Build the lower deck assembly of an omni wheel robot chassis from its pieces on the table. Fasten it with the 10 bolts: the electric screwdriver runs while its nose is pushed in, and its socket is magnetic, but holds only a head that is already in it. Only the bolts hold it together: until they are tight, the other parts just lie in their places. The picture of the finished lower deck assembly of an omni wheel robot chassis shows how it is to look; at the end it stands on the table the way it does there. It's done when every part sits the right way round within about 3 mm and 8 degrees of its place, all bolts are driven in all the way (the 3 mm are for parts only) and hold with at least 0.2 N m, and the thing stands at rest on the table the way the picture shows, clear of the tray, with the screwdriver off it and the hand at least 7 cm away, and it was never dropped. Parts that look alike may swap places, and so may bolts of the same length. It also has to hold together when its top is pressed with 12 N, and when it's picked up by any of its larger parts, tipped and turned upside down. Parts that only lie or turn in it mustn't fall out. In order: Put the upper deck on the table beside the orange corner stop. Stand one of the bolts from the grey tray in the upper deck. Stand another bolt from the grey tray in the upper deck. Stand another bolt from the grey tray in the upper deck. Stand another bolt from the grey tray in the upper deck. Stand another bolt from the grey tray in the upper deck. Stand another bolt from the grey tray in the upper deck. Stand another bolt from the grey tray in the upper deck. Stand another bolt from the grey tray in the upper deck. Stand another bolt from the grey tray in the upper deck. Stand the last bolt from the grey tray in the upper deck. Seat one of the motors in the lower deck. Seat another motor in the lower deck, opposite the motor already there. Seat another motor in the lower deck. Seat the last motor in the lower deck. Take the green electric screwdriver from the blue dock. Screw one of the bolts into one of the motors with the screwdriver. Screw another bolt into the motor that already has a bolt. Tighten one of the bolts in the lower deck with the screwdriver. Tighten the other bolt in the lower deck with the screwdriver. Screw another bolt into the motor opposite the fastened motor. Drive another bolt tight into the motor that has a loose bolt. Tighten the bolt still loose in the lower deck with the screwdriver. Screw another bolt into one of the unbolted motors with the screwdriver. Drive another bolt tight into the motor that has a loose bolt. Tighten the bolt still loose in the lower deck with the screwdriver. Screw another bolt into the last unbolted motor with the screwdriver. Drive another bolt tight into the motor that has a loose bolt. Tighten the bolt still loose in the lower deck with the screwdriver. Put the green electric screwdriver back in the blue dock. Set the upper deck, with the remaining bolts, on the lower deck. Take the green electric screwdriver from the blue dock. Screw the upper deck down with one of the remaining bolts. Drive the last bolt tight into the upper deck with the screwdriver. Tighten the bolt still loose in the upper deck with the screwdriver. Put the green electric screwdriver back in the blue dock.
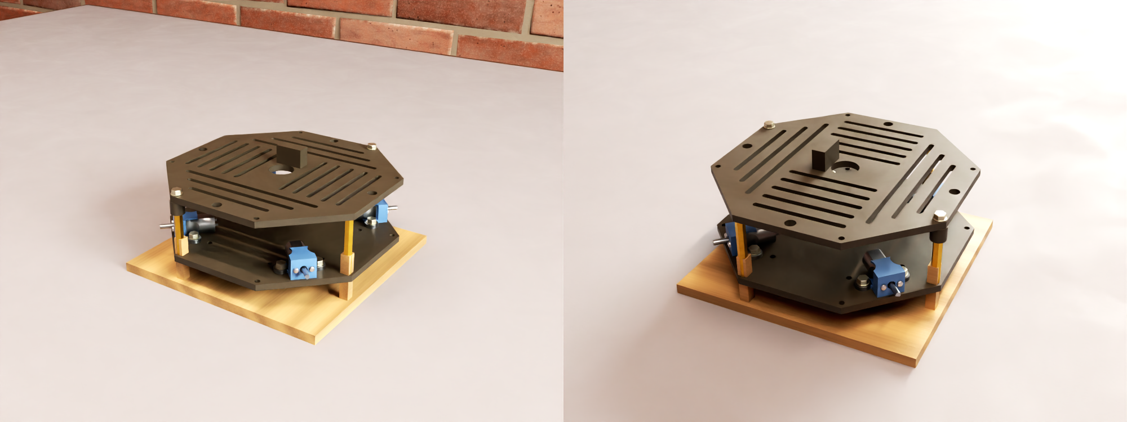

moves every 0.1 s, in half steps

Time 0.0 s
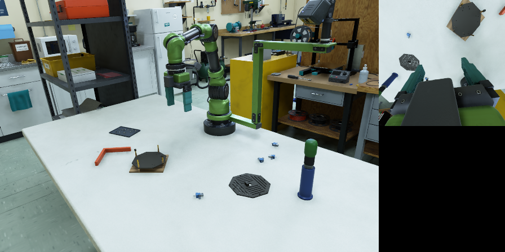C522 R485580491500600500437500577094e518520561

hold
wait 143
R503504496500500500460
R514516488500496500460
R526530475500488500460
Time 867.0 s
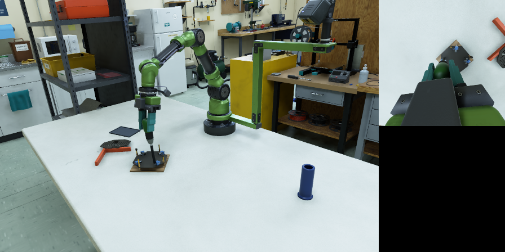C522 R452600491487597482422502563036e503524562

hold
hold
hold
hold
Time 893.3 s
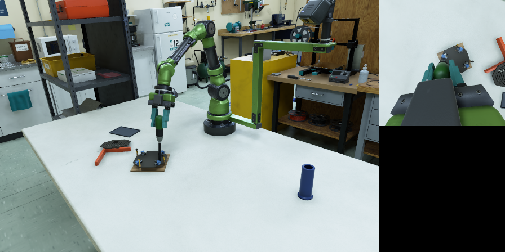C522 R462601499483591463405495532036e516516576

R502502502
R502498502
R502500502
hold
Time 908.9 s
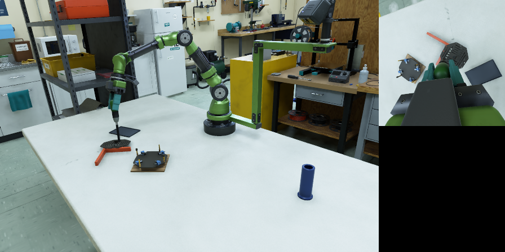C522 R404596549478591466437513576036e491525584

R533496480502494500500
R555490465502488500500
R573488456504484501500
R584486451506480501500
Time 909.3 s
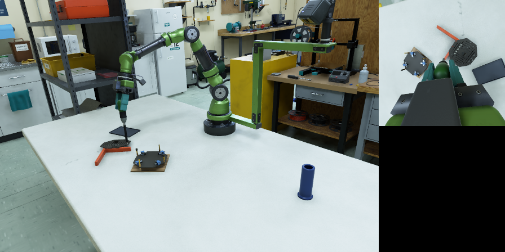C522 R417595540480592467430510570036e498521583

R588484450506478499500
R588484450504476499500
R590484450504476501500
R590484450504478501500
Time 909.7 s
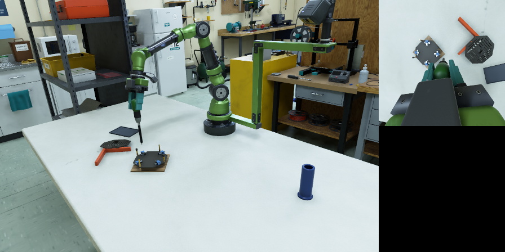C522 R436592529486593467418508557036e510517582

R588486452504478501500
R583490453502478500500
R572494460502482500500
R555504471500488498500
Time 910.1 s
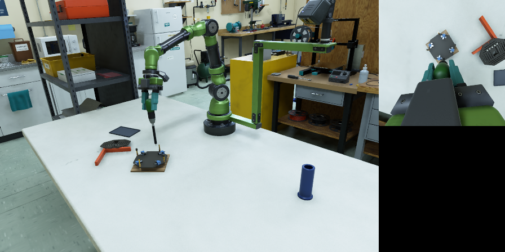C522 R453590520490594467411506545036e519515582

R532516484
R515518494
hold
hold
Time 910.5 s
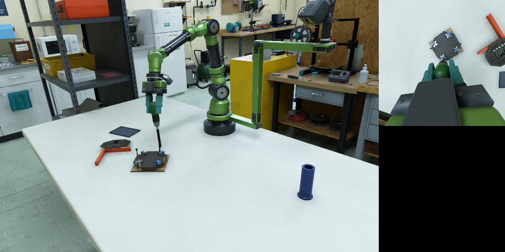C522 R456593518491594467411507544036e520515582

hold
hold
hold
hold
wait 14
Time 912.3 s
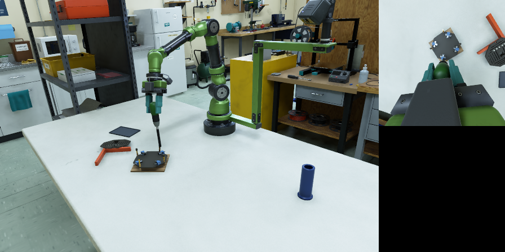C522 R456593518491594467411507544036e520515582

hold
hold
hold
hold
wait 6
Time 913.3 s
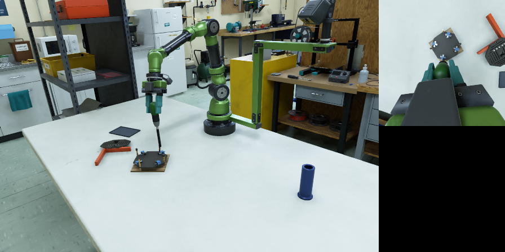C522 R456593518491594467411507544036e520515582

hold
hold
hold
hold
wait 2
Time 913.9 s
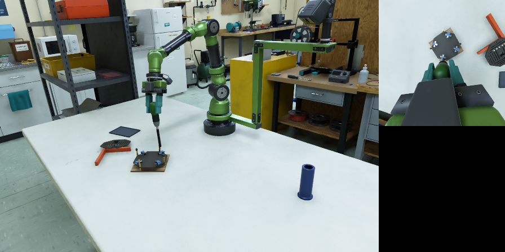C522 R456593518491594467411507544036e520515582

hold
R500500500
R496512501
R494524501
R496524501
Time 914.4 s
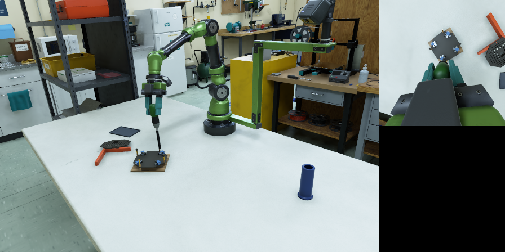C522 R455595518491594467411507544036e519515581

R498512502
hold
hold
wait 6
R500500500
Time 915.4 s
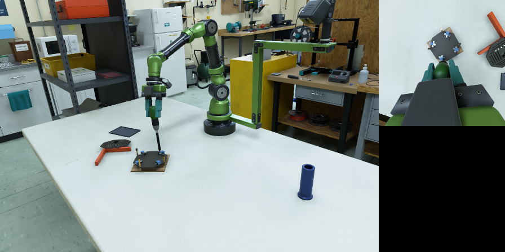C522 R455598519491594467411507544036e518515581

R500504500
R500506500
hold
hold
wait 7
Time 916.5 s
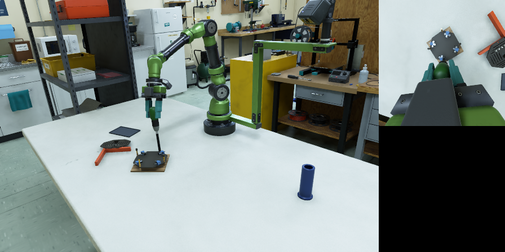C522 R455599519491594467411507544036e518515581

R500502500
R500506500
R502506500
hold
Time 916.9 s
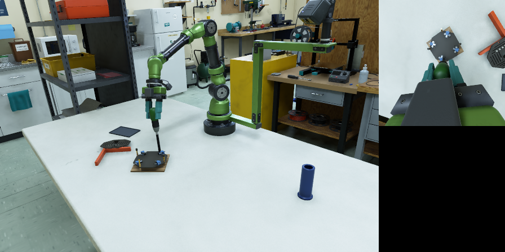C522 R455599519491594467411507544036e517515581

R500502500
R500502500
hold
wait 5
R500502502
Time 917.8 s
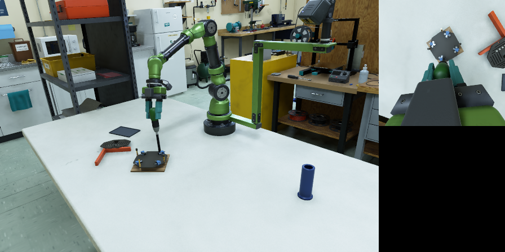C522 R455599519491594467411507544036e518515581

R501502504
hold
hold
hold
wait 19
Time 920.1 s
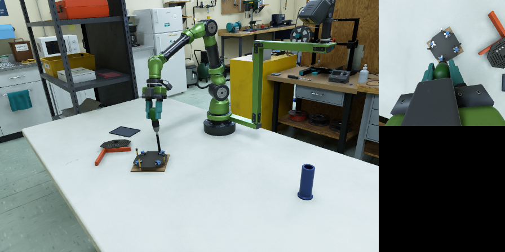C522 R455599519491594466411507544036e518515581

R500508500
R500512498
R500510498
hold
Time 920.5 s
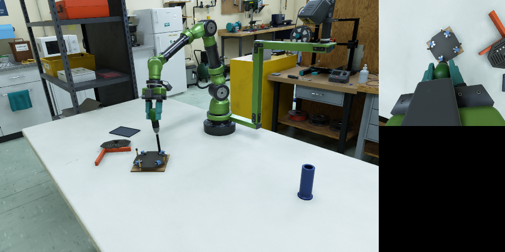C522 R455600519491594466411507544036e517516581

hold
hold
hold
hold
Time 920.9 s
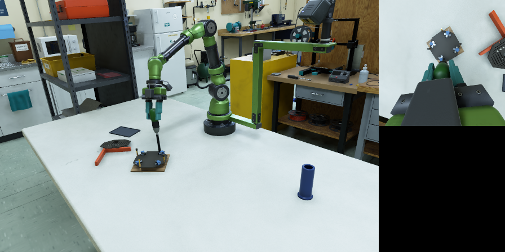C522 R455600519491594466411507544036e517516581

hold
hold
hold
hold
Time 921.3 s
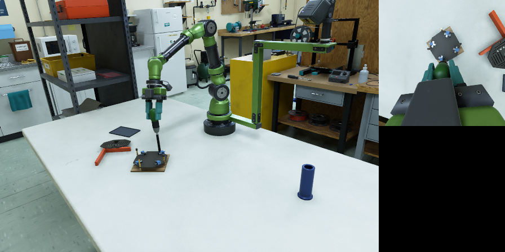C522 R455600519491594466411507544036e517516581

hold
hold
hold
hold
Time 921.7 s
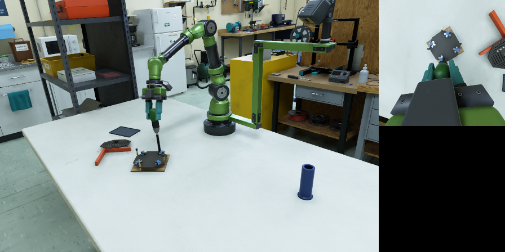C522 R455600519491594466411507544036e517516581

hold
hold
hold
hold
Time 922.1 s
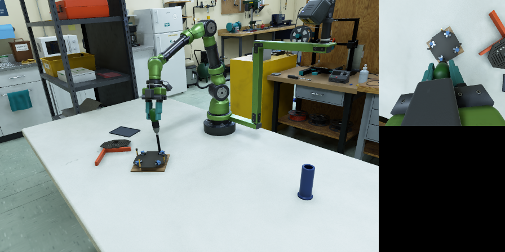C522 R455600519491594466411507544036e517516581

hold
hold
hold
hold
